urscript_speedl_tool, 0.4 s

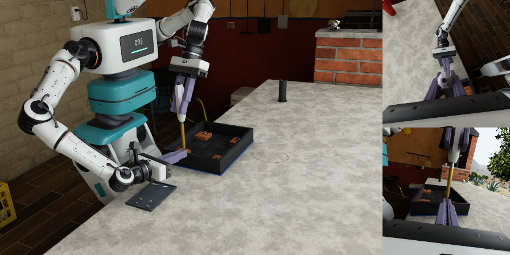R -61 556 1141, 66 8 74, 75 0 -67, 2. L -63 398 1140, -28 90 -32, -74 0 67, 28. Base. Camera 637, -2 38 93, 100 5 0

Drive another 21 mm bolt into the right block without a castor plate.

speedl(in_tool([0.000, 0.000, 0.000, 0.00, 0.00, 0.00]), a=5) # right
rq_move(254) # right
speedl(in_tool([0.001, -0.001, 0.004, 0.00, 0.00, 0.00]), a=5) # left
rq_move(255) # left
set_base([0.000, 0.000, 0.000])
